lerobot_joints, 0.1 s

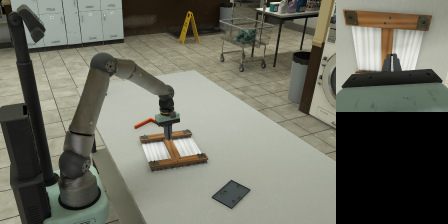R joints -42 28 -22 103 4 54 109, 502 182 96, 0 -13 -99, -100 -1 0, 6. Torso joints 405. Base. Camera -37 -1059 919, 35 82 -45, 92 -39 0
{"j1.pos": -41.9, "j2.pos": 28.4, "j3.pos": -22.3, "j4.pos": 102.7, "j5.pos": 4.2, "j6.pos": 53.5, "j7.pos": 108.6, "grip.pos": 6, "t1.pos": 404.7, "forward.pos": 0.0, "left.pos": 0.0, "turn_left.pos": 0.0}

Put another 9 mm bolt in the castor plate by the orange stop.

{"j1.pos": -51.8, "j2.pos": 30.7, "j3.pos": -23.3, "j4.pos": 100.3, "j5.pos": -2.9, "j6.pos": 57.8, "j7.pos": 116.7, "grip.pos": 0, "t1.pos": 404.7, "forward.pos": 0.0, "left.pos": 0.0, "turn_left.pos": 0.0}
